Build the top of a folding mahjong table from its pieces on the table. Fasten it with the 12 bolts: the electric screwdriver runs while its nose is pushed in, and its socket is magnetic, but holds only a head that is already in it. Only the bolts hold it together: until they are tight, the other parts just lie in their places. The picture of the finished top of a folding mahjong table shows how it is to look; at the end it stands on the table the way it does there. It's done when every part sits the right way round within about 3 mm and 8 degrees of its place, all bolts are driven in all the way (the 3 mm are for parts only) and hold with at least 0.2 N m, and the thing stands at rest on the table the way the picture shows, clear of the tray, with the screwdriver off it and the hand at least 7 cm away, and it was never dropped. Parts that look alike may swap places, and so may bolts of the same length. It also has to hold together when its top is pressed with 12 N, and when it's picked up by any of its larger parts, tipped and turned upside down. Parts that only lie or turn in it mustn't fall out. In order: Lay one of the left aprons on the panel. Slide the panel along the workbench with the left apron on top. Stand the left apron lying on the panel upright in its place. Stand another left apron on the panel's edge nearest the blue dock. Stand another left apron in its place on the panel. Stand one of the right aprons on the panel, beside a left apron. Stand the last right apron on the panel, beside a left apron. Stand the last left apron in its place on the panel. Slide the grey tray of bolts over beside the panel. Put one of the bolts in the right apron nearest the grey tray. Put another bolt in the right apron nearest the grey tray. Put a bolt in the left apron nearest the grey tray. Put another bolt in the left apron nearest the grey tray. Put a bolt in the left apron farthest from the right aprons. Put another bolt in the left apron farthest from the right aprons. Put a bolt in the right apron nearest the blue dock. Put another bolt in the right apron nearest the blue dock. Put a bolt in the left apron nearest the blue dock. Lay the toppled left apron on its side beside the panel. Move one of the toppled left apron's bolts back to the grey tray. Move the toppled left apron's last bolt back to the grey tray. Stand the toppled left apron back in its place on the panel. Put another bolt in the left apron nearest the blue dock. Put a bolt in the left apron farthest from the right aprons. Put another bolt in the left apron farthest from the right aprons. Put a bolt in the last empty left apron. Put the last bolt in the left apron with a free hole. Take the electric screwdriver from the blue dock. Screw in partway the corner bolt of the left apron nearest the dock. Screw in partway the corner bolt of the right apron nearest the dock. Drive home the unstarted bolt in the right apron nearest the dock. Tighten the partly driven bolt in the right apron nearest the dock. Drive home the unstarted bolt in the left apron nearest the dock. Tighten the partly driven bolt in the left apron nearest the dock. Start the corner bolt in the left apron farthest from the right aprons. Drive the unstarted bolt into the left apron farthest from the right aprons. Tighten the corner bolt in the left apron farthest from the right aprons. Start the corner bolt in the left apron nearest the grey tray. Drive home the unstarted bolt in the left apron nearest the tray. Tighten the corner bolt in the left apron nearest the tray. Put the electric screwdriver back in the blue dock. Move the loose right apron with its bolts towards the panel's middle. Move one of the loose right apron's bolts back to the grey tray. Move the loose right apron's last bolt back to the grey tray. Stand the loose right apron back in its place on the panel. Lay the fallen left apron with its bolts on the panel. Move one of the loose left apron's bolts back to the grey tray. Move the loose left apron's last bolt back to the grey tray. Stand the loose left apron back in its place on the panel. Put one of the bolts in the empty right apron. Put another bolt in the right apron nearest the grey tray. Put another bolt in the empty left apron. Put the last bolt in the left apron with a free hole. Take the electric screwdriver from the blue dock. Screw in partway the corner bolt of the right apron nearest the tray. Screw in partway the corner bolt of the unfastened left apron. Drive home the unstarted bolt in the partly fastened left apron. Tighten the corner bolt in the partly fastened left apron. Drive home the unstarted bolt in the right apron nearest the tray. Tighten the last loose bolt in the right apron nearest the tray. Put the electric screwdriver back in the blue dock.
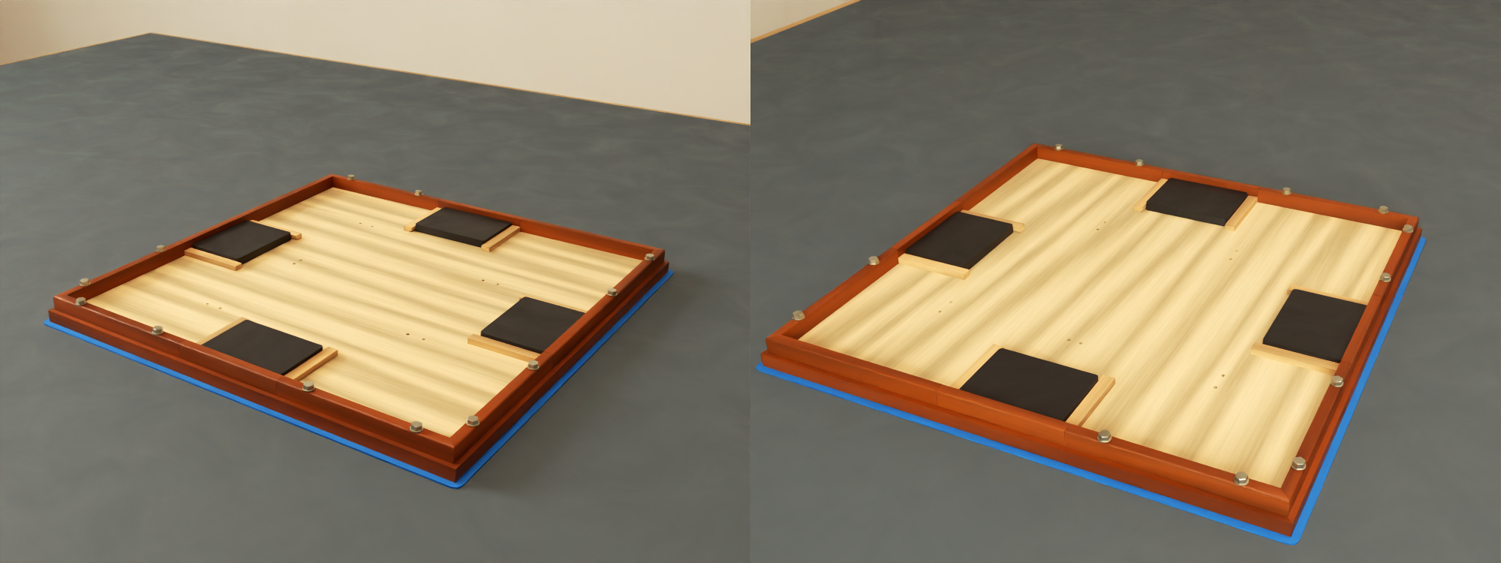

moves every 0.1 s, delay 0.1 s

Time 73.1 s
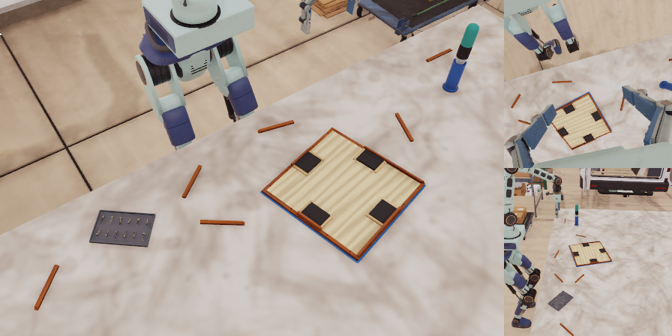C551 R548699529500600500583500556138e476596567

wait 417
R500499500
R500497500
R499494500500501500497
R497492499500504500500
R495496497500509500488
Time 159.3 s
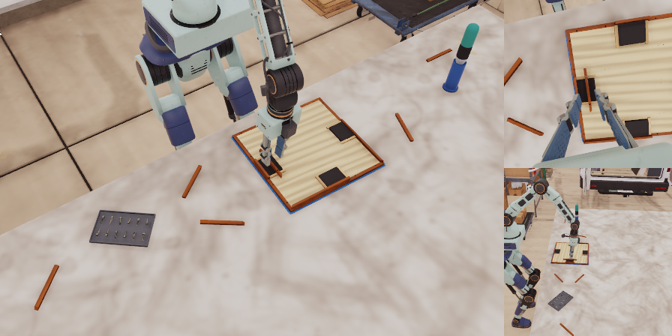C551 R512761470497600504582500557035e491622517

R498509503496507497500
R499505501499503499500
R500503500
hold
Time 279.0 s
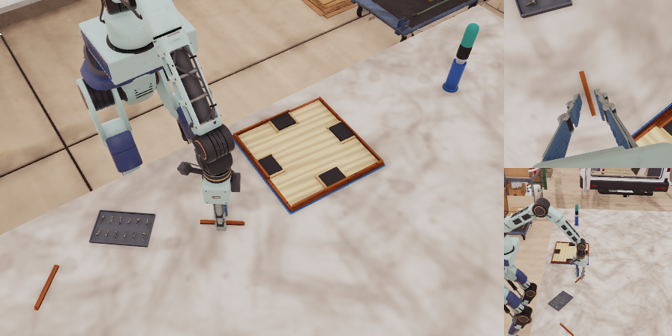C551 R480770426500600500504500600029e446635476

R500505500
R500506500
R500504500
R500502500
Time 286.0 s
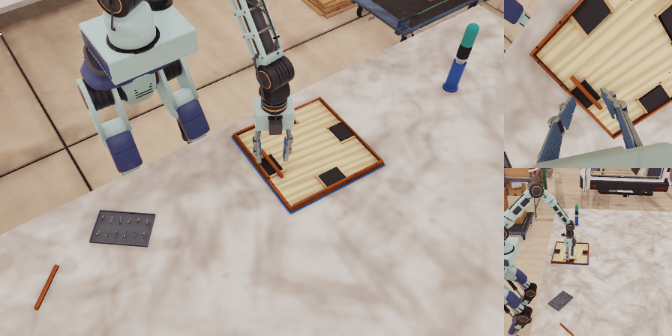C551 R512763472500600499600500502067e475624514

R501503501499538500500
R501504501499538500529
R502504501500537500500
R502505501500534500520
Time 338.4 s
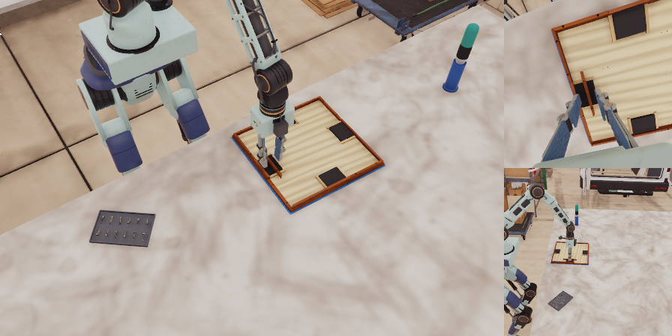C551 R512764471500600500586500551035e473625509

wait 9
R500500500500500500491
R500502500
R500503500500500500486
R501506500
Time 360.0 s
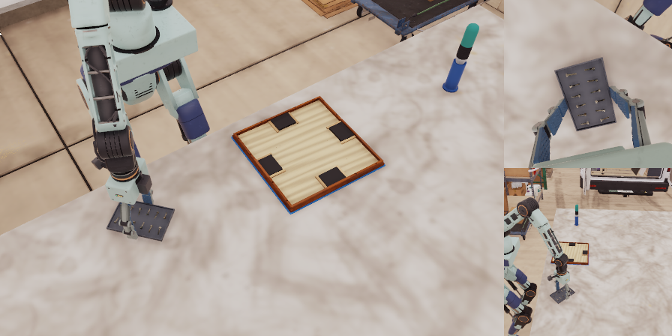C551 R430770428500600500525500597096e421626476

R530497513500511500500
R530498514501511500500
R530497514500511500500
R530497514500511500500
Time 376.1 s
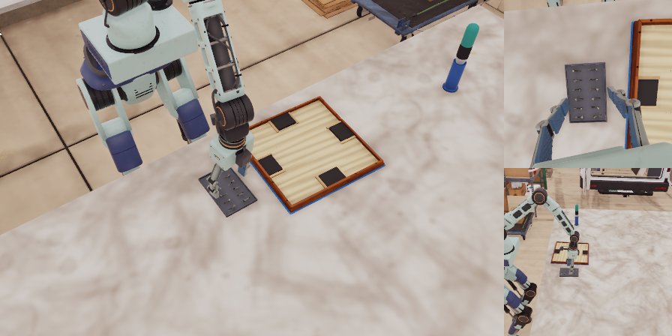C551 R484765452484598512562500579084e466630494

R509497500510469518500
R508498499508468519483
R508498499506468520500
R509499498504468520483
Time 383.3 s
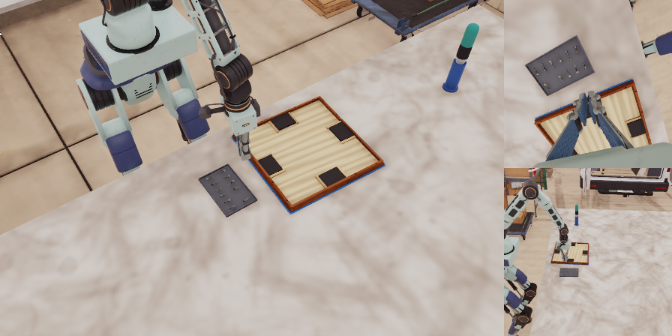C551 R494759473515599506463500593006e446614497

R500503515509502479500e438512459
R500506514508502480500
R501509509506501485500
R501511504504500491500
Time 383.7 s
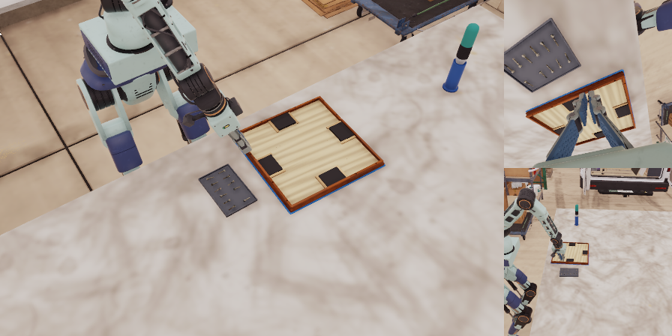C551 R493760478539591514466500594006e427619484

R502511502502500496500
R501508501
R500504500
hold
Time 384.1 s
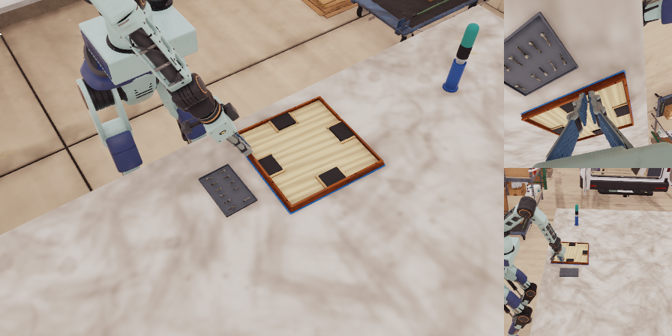C551 R494764479544588516466500594006e419626476

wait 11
R501501500
hold
R501501500
hold
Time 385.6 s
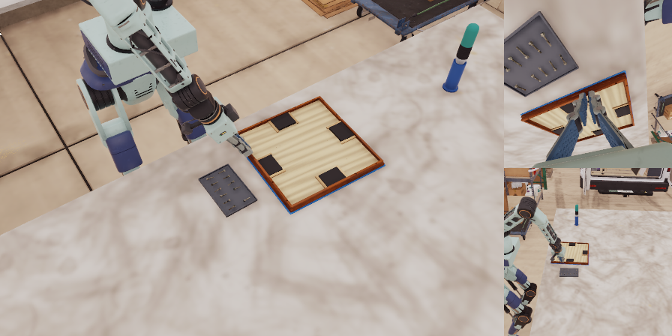C551 R494764479544588516466500594006e419626476

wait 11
R500500499
hold
hold
hold
hold
hold
hold
hold
hold
hold
R500501500
R500502500
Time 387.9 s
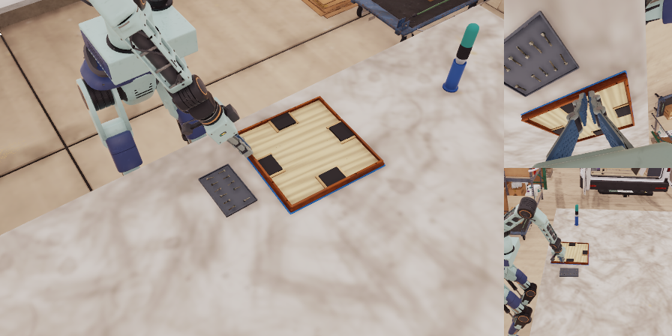C551 R494764479544588516466500594006e419627475

R500502500
R500502500
hold
R500502500
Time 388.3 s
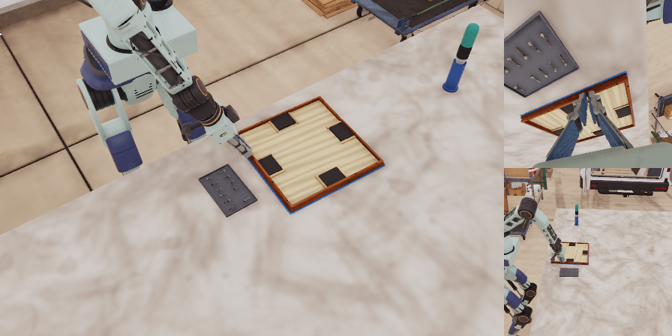C551 R494765479544588516466500594006e419627475

R500502500
R500502500
R500503500
R500504500
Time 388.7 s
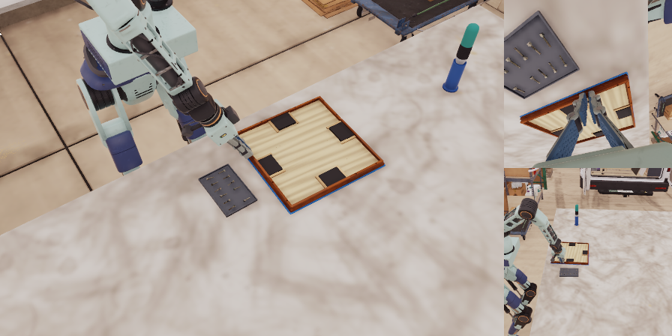C551 R494766479544588516466500594006e419628474

R501503500
hold
hold
hold
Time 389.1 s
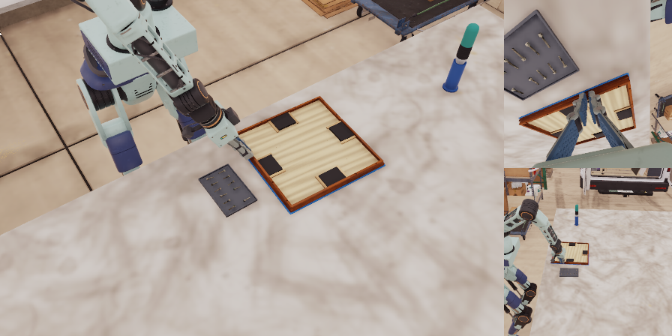C551 R494767479544588516466500594006e420629474

hold
hold
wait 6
R499500501
hold
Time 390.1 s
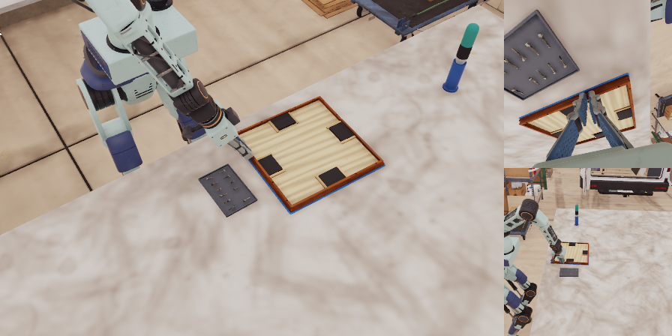C551 R494767479544588516466500594006e420629474

hold
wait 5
R500500500500500500504
hold
hold
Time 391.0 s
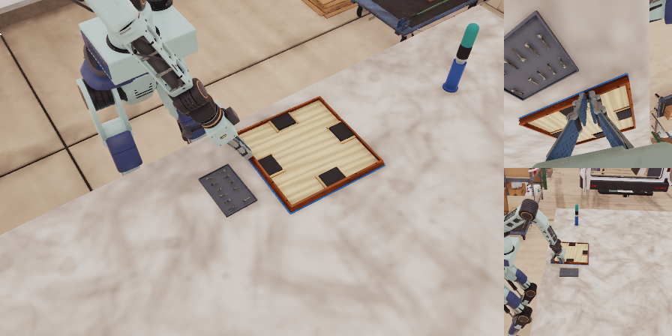C551 R494767479544588516466500594010e420629474

hold
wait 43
R500499500
R500496500
R500493499500500501500
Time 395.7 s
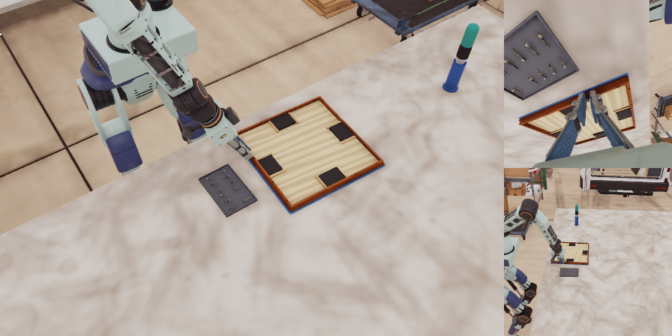C551 R494766479544588516466500594010e420628474

R499488497499500503500
R498485494498499507505
R496485488495498514500
R496487482493497520500e561472546
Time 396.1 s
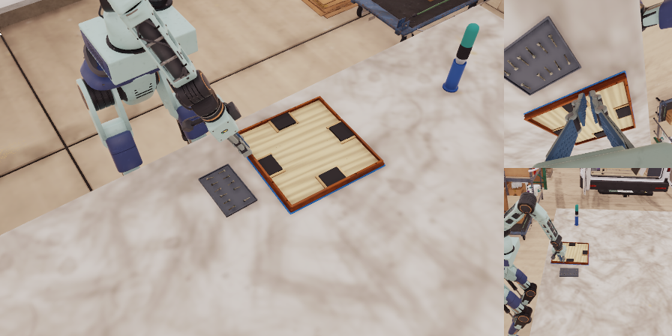C551 R493761476534593513464500593016e430619484

R496490480491497524500e561484543
R495494478490497526500e554496534
R494498475488496528500e553507527
R492501472486496531500
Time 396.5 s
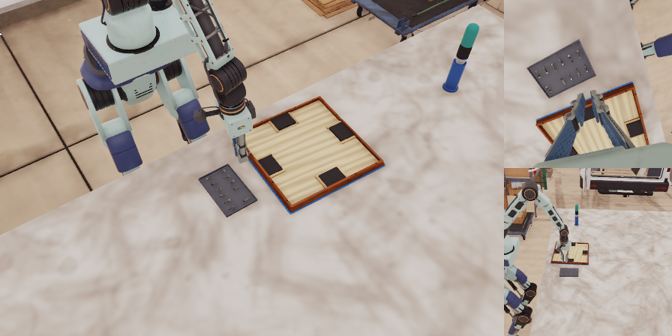C551 R490758467497600500460499591015e453616499

R492503470484496533505
R492504469483496534500
R492506468482495534507
R493510469482495533500
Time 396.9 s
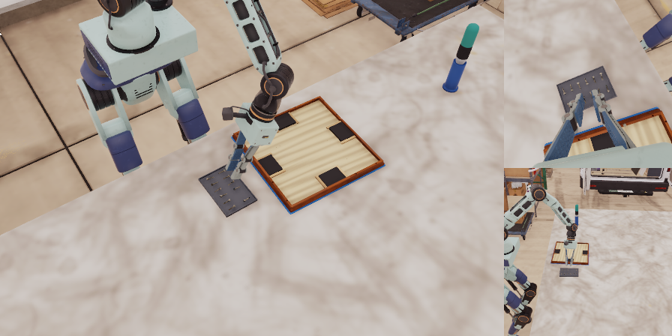C551 R487760454452585477455499589023e479632507

R494513474484496528500
R495516480487496522500
R497516487491497514500
R498513494495498507500
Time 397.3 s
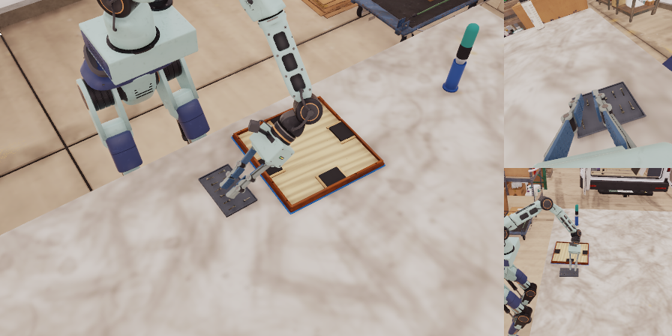C551 R485765445430560461451499587023e494656511

R499508498498499502504
hold
R500501499
hold
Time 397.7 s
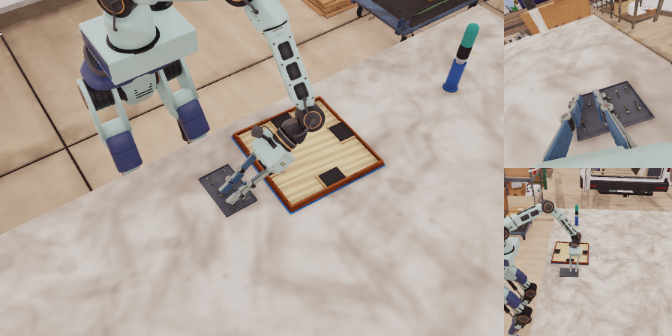C551 R485768444429557459450500587027e495659511

R500501500500500500497
hold
R500500500
hold
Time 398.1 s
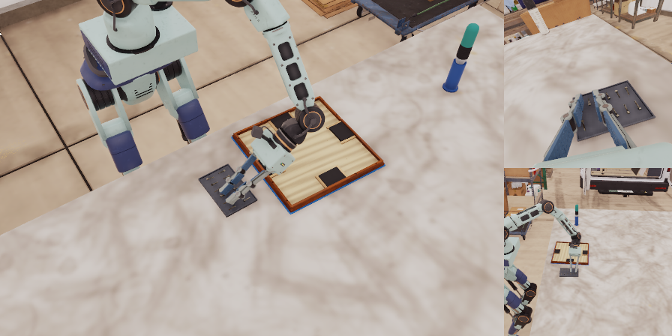C551 R485768444429557459450500587024e495659511

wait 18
R500500500500500500493
R501502500500499500500
R501504500500498500489
R501506500500497500500
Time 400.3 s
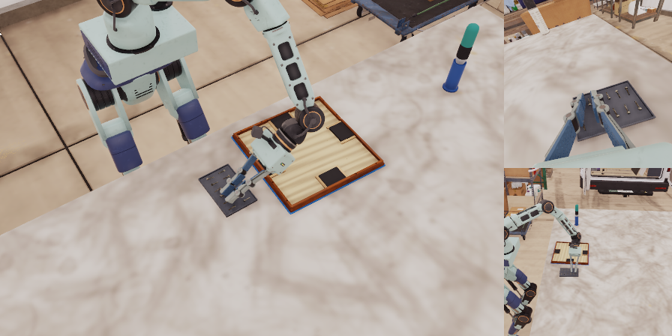C551 R485768444429558459450500586017e495659511

R500506500
R500505500500499500500
R500504500
hold
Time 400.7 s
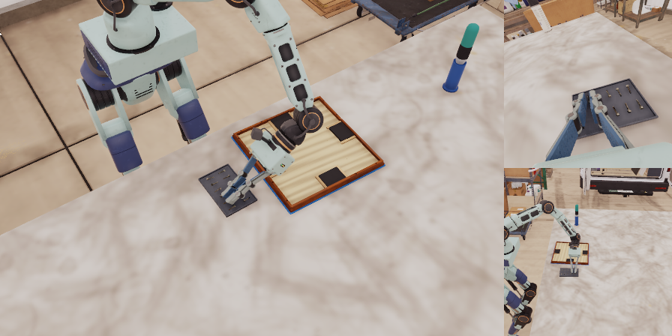C551 R485770444430557457447500585010e496660512

R500501500
hold
hold
R500501500500500500495
R500501500500500500495
R500501500500500500495
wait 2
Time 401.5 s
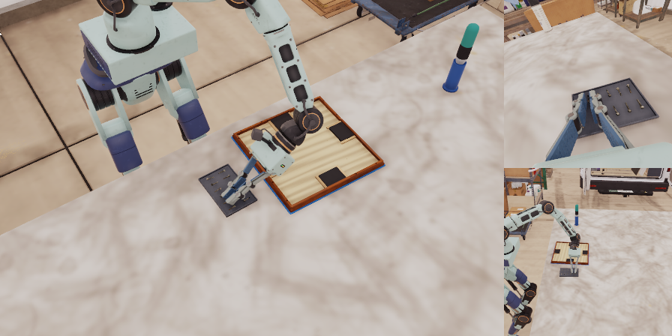C551 R485771444430557457447500585010e496661512

hold
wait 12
R500500500
R500498500
R500494500
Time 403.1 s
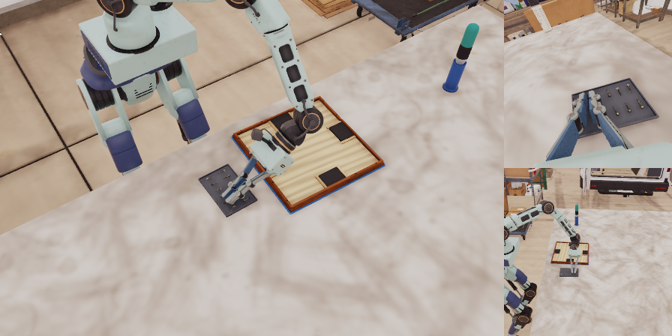C551 R485771444430557457447500585006e496660512

R500489501501500499500
R500485507503500495500
R501482515507500489500
R500482525511501482500
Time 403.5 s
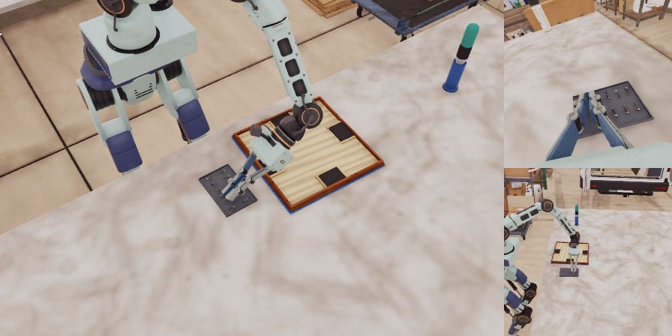C551 R485767445432560458447500585006e494655513

R500484535516501475500
R500487541518501471500
R500489543520501469500
R500492543520501469500
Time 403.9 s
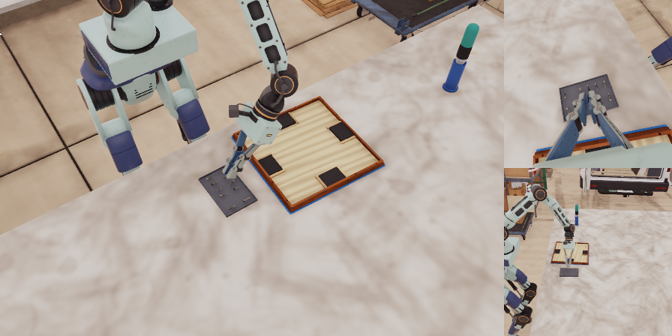C551 R485759462463590477447500585006e469621510

R500494543520501469500
R501496539518501471500e438478478
R501498532516501475500e447490476
R501500528514500478500
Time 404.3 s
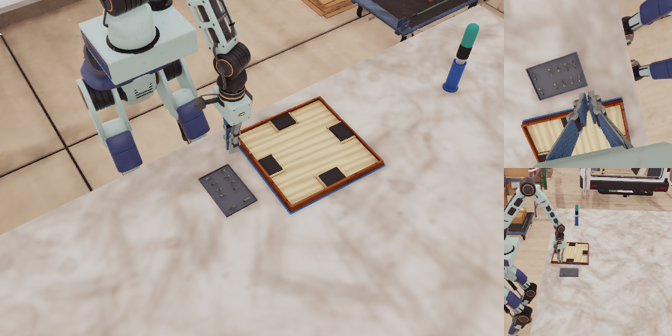C551 R485757479505600503448500585006e444610502

R501503527513500480500e445509462
R500507526513501481500
R501511522511501482500
R501512513507500487500
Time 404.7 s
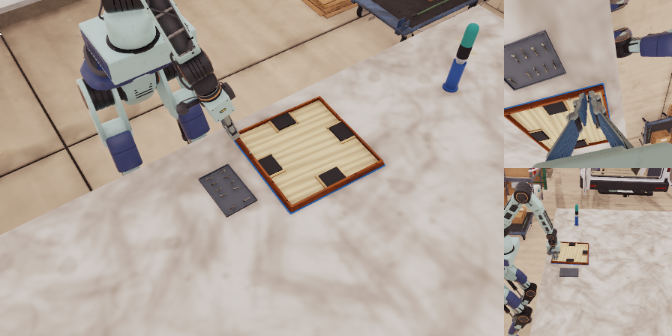C551 R485759491532593520449500586006e421617484

R501512507504500494500
R502510503502500498500
R501506501
R500503500
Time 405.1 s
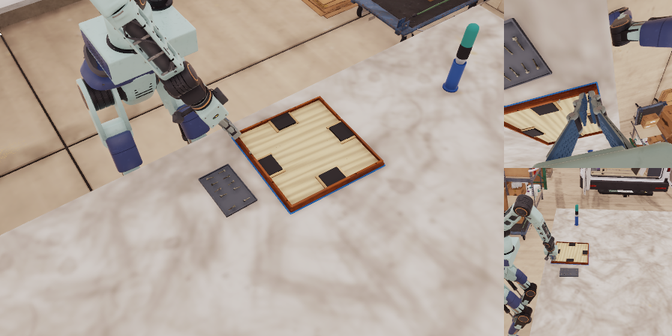C551 R485763494540589524449500586006e416624478

R500501500
hold
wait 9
R500501500
R500502499
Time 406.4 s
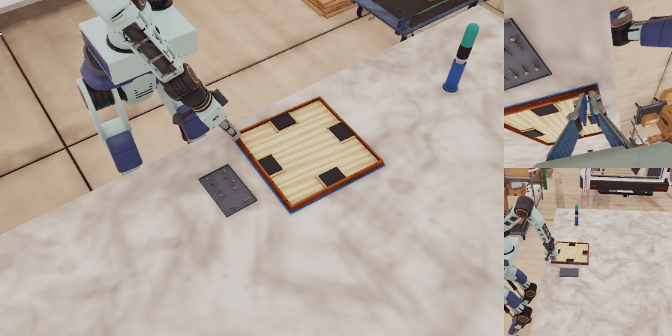C551 R485764494540588524449500586006e415624477

R500502499
hold
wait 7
R500501500
R500502500
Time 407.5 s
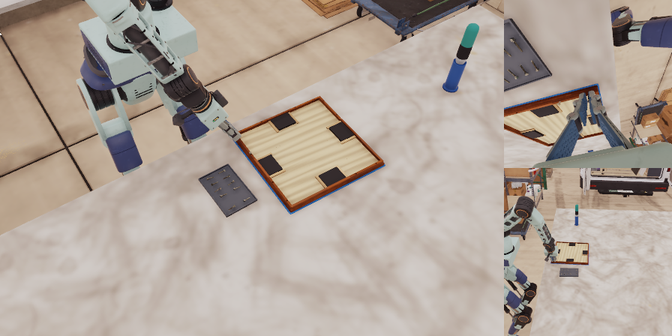C551 R485764493540588524449500586006e416625477

R500503500
hold
R500502500
hold
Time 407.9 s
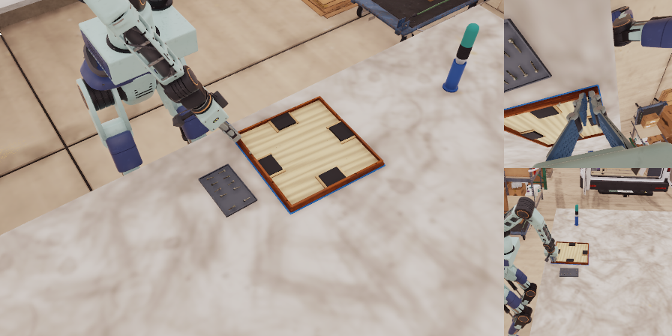C551 R485765493540588524449500586006e416626476

R500502500
R500503500
R500504500
R500504500
